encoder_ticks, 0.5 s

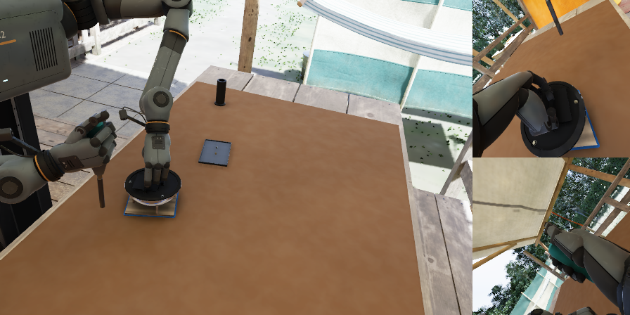R joints 7 60 -32 122 35 24 111, 520 -106 1084, -3 95 31, 98 -3 18, 0, tips 69 94 78, 24 36 85, 6 25 70, -12 22 62. L joints 90 60 -120 119 25 -19 83, 499 27 828, -6 -10 -99, -72 69 -2, 6, tips 17 -29 107, 25 -59 109, 6 -44 69, -13 -41 61. Torso joints 613. Base. Camera 1046 -617 1478, -35 76 -55, 87 48 10
2130,2728,1686,3434,2450,2324,3309,0,69,94,78,24,36,85,6,25,70,-12,22,62,3073,2729,688,3398,2336,1829,2989,6,17,-29,107,25,-59,109,6,-44,69,-13,-41,61,613,0,0,2048

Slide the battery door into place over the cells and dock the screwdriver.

2131,2730,1687,3435,2449,2321,3309,0,66,95,79,24,34,79,6,26,65,-12,24,57,3068,2721,693,3400,2317,1789,2990,2,18,-32,107,25,-56,108,6,-44,69,-13,-41,62,614,0,0,2048
